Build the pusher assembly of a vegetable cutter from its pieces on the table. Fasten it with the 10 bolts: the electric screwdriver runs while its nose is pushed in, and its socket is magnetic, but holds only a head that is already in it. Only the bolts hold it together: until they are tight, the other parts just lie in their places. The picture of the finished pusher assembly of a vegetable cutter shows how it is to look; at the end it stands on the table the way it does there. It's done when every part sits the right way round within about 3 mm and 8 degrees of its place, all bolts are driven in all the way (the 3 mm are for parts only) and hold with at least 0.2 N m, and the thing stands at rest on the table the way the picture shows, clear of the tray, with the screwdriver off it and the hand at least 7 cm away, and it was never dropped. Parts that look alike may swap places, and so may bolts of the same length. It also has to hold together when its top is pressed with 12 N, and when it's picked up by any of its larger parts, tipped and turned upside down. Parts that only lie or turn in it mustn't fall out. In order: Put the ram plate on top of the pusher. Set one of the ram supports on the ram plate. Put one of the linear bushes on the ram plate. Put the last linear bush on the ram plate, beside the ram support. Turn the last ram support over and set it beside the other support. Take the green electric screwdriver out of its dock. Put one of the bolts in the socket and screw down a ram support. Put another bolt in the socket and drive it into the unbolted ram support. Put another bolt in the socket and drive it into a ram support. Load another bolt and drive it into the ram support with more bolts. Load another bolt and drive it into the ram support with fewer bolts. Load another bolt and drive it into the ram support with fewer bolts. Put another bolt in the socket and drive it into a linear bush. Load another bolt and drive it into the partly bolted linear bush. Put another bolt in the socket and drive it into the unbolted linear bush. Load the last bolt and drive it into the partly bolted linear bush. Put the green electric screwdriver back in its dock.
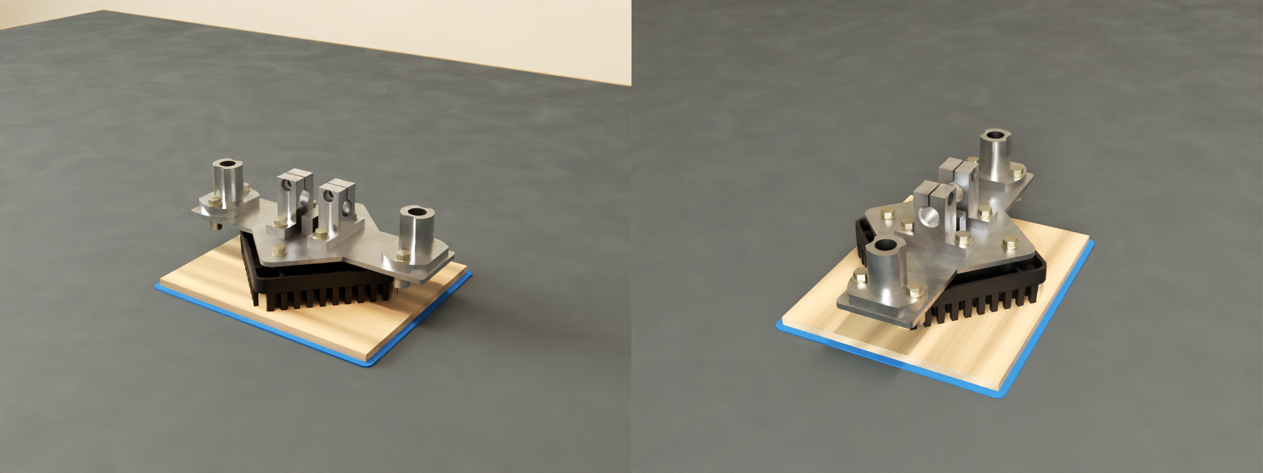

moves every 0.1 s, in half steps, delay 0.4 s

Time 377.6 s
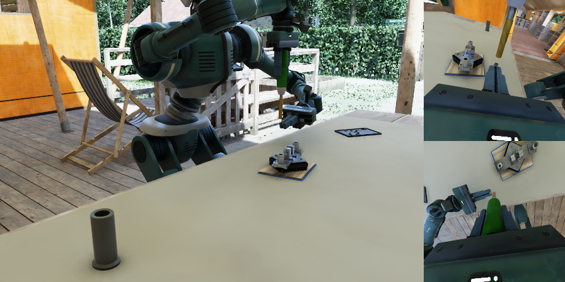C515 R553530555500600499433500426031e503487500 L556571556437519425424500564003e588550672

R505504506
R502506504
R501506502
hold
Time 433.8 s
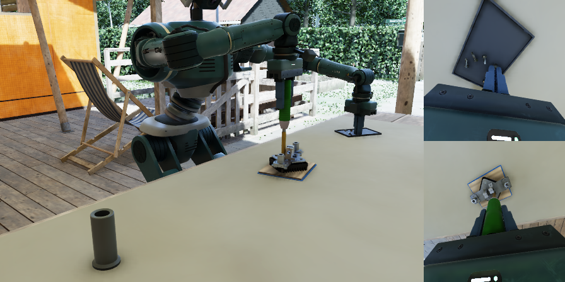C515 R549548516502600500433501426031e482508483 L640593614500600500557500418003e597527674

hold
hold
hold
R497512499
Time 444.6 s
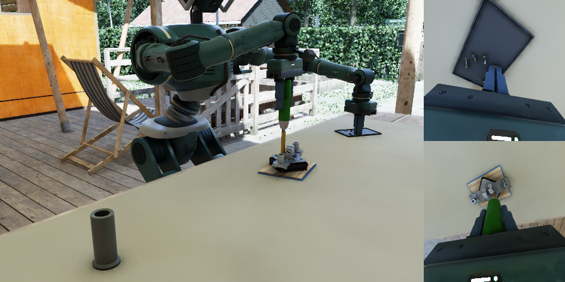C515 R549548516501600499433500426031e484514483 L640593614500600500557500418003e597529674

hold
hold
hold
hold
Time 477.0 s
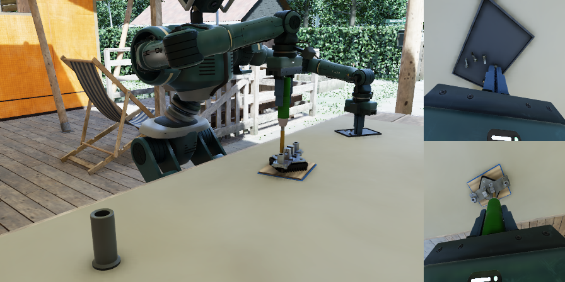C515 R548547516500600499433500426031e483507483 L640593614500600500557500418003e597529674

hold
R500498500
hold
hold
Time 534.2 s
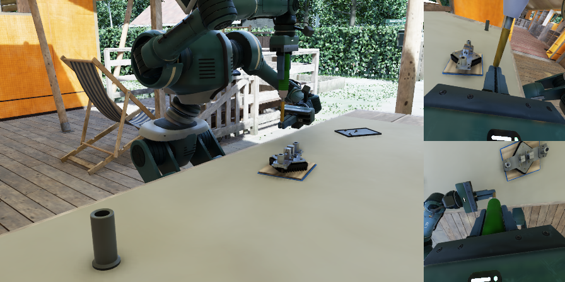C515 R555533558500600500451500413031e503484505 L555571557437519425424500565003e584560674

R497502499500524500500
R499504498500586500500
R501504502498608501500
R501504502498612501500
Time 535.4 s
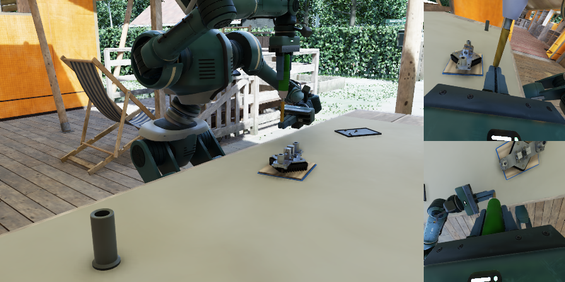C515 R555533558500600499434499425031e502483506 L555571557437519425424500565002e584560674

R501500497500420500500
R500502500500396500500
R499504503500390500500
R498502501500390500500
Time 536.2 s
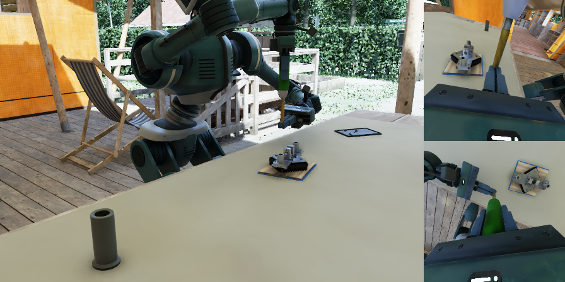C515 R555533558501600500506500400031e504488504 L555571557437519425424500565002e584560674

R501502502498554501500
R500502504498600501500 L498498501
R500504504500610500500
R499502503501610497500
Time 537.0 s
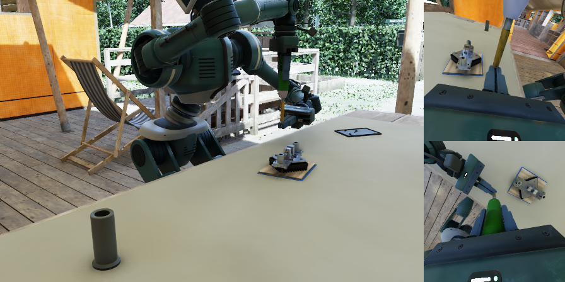C515 R555533558500600500508500400031e505489504 L555571557437519425424500565002e584560674

hold
hold
R500502500502500499500
hold
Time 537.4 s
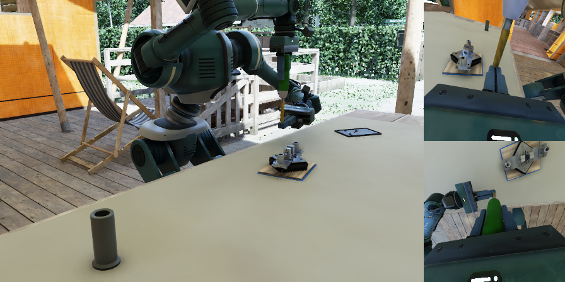C515 R555533559500600499437499422031e503484506 L555571557437519425424500565002e584560674

hold
R501502502
R501498502
R500494500
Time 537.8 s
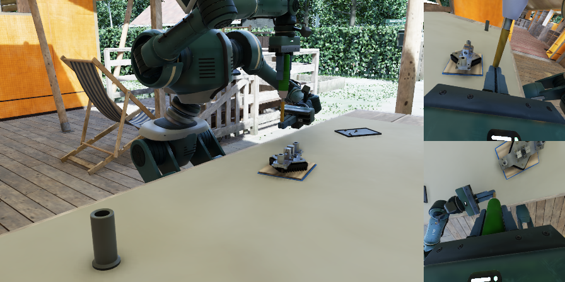C515 R555533559500600499433500426031e503483506 L555571557437519425424500565002e584560674

R498490496
R496486493
R494486488
R493488486
R494492483
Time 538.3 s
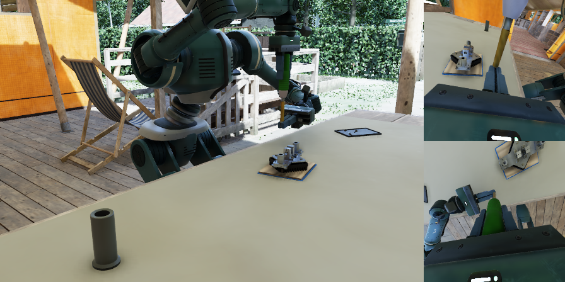C515 R556533559500600499433500426031e503483506 L555571557436519425424500565002e584560674

R494494485
R495496489
R496498493
hold
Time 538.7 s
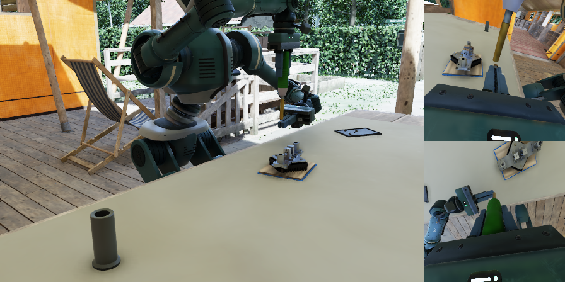C515 R554531556500600500433500426031e501482504 L555571557436518425424500565003e584560674

hold
hold
hold
hold
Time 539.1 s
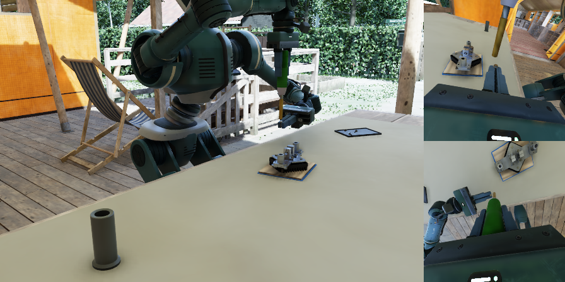C515 R553530554500600500433500426031e499482503 L555571557436518425424500565003e584560674

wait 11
R502498504
R504502512
R506504517
R506506517
R505506513
R501504511
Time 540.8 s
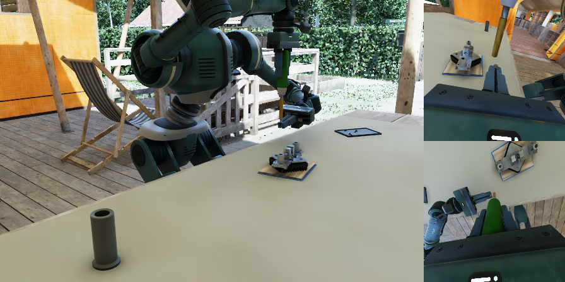C515 R554530554500600500433500426031e499482503 L555571557436518425424500565003e584560674

R501504506
R500504504
R501504502
hold
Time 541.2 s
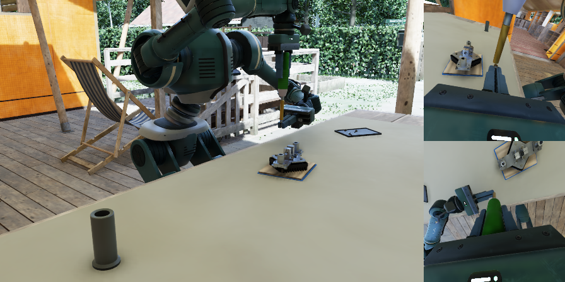C515 R555532558500600500433500426031e501483505 L555571557436518425424500565003e584560674

R500500500500472500500
R502500499500430500500
R502502499500400500500
R502500499499392498500e506522495
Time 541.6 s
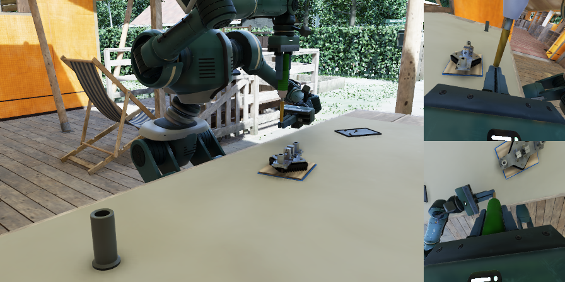C515 R555533558500600499433500426031e502483505 L555571557436518425424500565003e584560674

R502500499499390498500
R499500498501392497500
R499502498501446497500
R499502498499532498500
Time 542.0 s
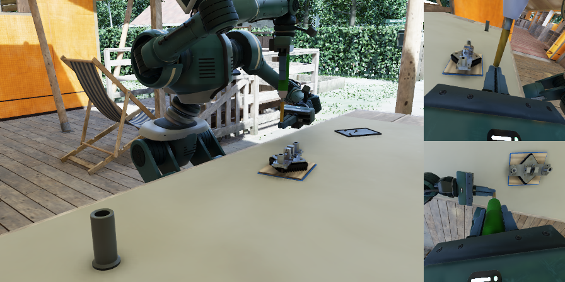C515 R555533558500600500480500402031e503487504 L555571557437519425424500565003e584560674

R500500500500590500500
R501500502500608500500
R501502502499610498500
R499502503497610499500
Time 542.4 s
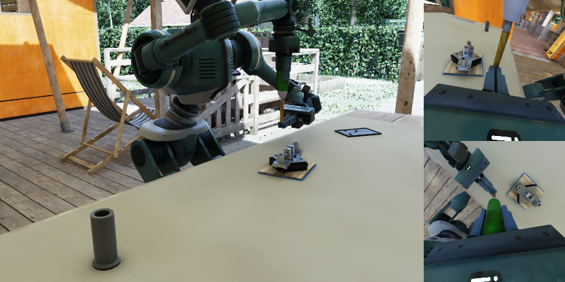C515 R555534558501600500531500405031e504491503 L555571557437519425424500565003e584560674

R499502503500582500500
R500502500500538500500
hold
hold
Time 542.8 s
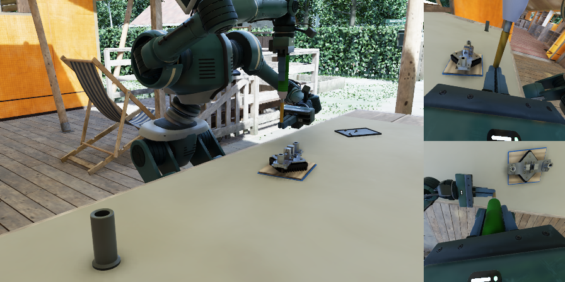C515 R555534558500600500455500411031e503486504 L555571557437519425424500565003e584560674

hold
hold
hold
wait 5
L500498500500500500515
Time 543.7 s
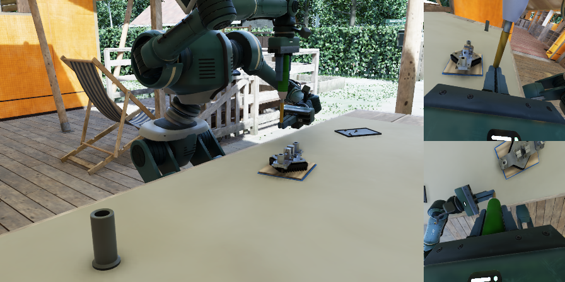C515 R555534558500600500433500426031e502484505 L555571557437519425424500565003e584560674

L500498500500500500508
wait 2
R498500501
R498498501 L504500503
R500496500 L509500509
R503494489 L519502519506498504500
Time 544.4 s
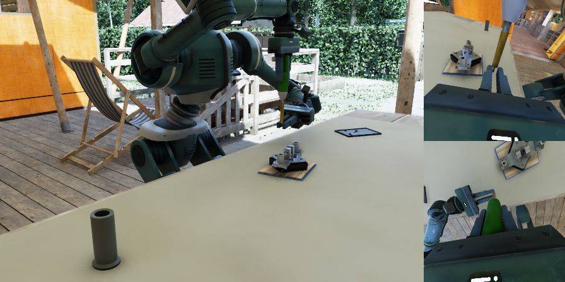C515 R555534558501600499433500426031e502484505 L555571557436519425424500565011e584560674

R506494477 L530504527515496508500
R508496458 L544508534532492515500
R510498445 L556510539547488521500
R511502434 L561510541559482528500
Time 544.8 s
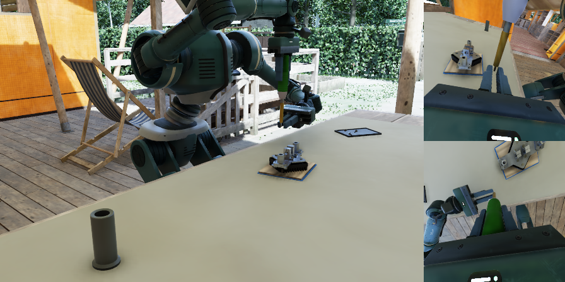C515 R555534558500600499433500426031e502484505 L556571559436519425424499565011e584559674

R513506428 L563510544567476531500
R511514434 L566512545569470530500
R510522445 L566512545569466530500
R506526463497500499500 L566510545568462528500
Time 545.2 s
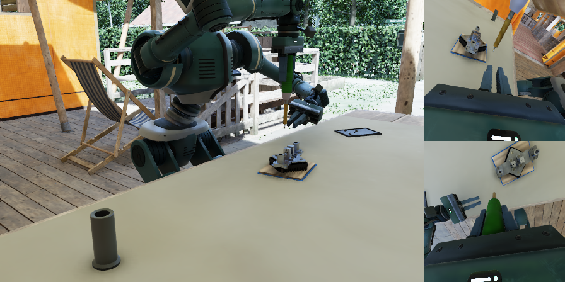C515 R557534549500600500433500426031e500485502 L566572566439531427421473555011e586550679

R502526479e494506492 L568506546567456526500
R501520493 L570504545566452523500
R499512498 L570504545563450522500
L570504549561444518500
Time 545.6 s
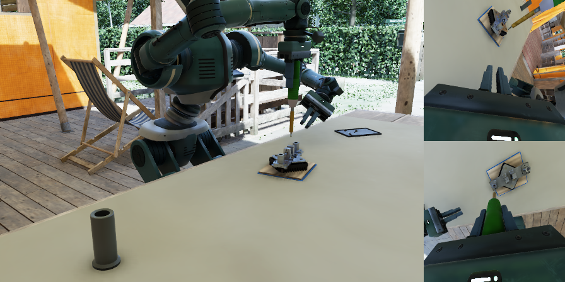C515 R559538535500600500433500426031e496489497 L580575576445553435423437513011e590538683

L565506552560442516500
L565504552556438514500
L569506550553436511500
L569506550550434506500
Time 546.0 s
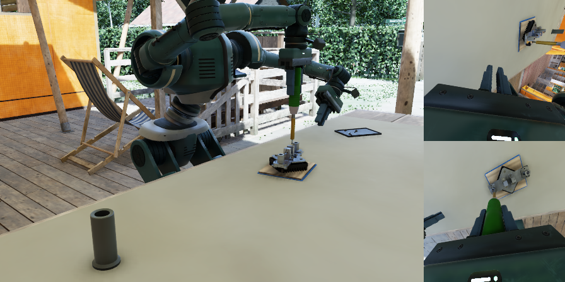C515 R559542534500600499433499426031e495490495 L595576586456573448440432456011e591531684

L567508551549432504500
L569508550545430500500
L569510548541428497500
L569512548539426493500
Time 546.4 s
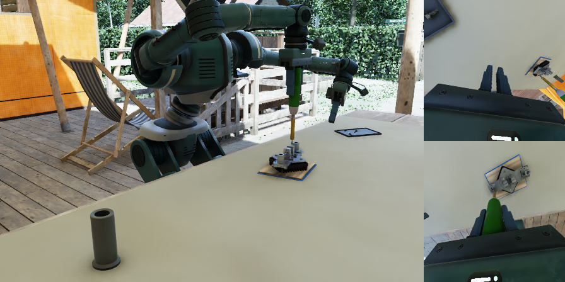C515 R559542534500600499433499426031e495490495 L609577597469588463477455413011e591528684

L568514548536428491500
L563516544529434487500
L554518535525444487500
L540516525517458489500
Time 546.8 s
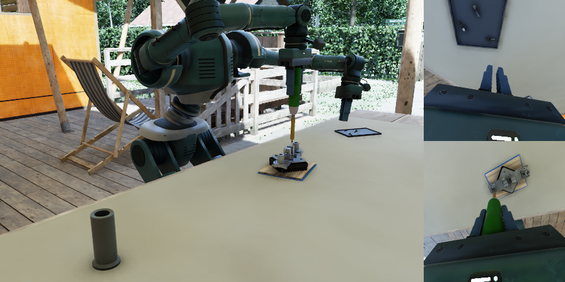C515 R559542534500600499433499426031e495490495 L624578608484597481526486405011e593528682

L524510517510474493500
L511504508504488495500
hold
L500500500
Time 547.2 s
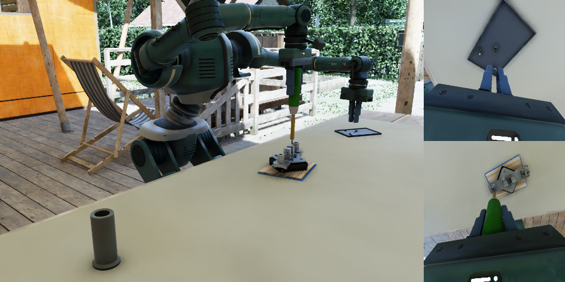C515 R559542534500600499433499426031e495490495 L636582616497600498566500424011e594529679

hold
hold
hold
hold
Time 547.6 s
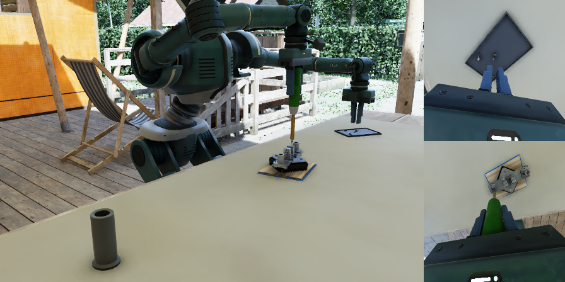C515 R559542534500600499433499426031e495490495 L639583618500600500572500430011e595530678

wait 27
R501498502
R500500504 L501504502500498500500
R500502504 L505508504
R499502503 L503510505500498500500
R500502500 L503510505500498500500
L503510505500496500500
R500500500 L503510505
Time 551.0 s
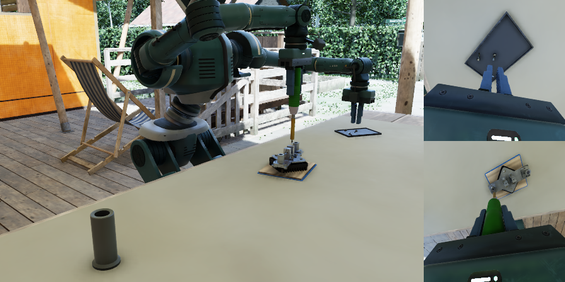C515 R559542534500600499433499426031e495490495 L639583618500600500572500431011e595530678

R500502500 L502508504500498500500
R498502501 L500508504500498500500
R498502501 L500508504500498500500
R500502500 L500508504500498500500
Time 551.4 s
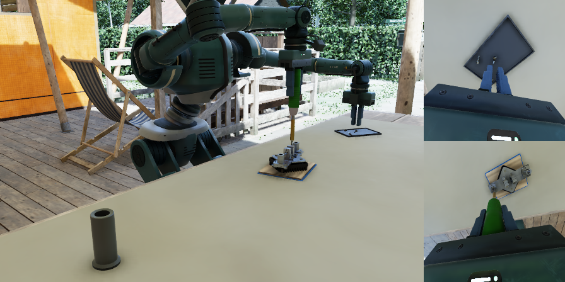C515 R559543534500600499433499426031e495491495 L639586619500600500573500432011e594530679

R499502498 L500510504
R497502499 L499510503
L501510502
R500502500 L500510500
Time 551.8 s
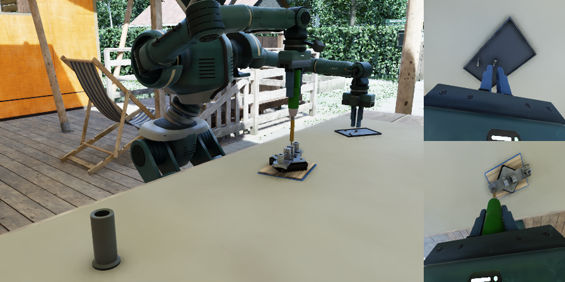C515 R559543534500600499433499426031e495491495 L640587620500600500574500433011e594530679

L500512500
R500502500 L499510498
R500502500 L500510500
R500502500 L500510500
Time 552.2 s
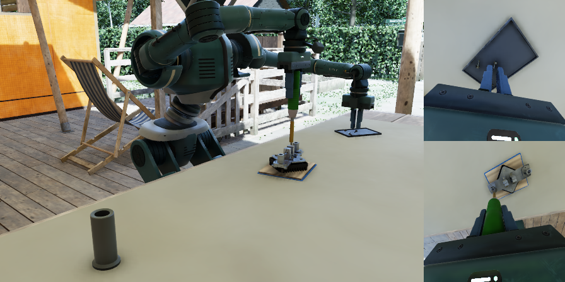C515 R559544534500600499433499426031e495491495 L640589621500600500575500433011e594531680

R500502500 L500510500
R498504501 L500508500
R498504501 L500506500
R500504500 L500504500
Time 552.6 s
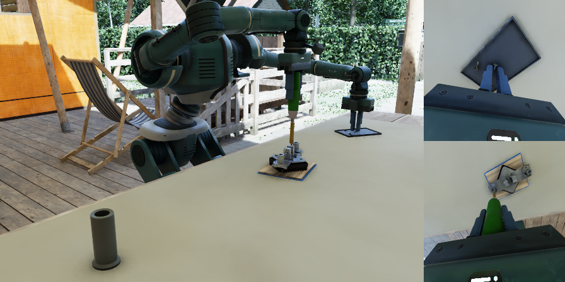C515 R559545534500600499433499426031e495492495 L640592621500600500575500433011e594531679

R502506499
R502506499
hold
hold
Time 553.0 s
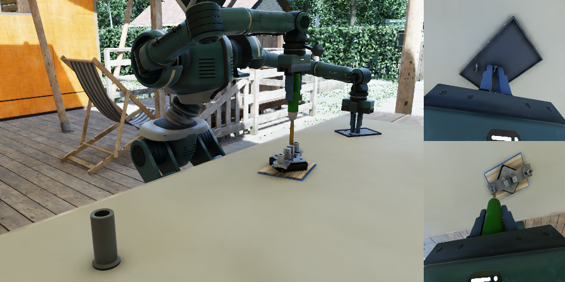C515 R559546534501600499433499426031e495492495 L640593621500600500575500433011e594532679

L499502498500500500489
hold
R500496500 L500502500
hold
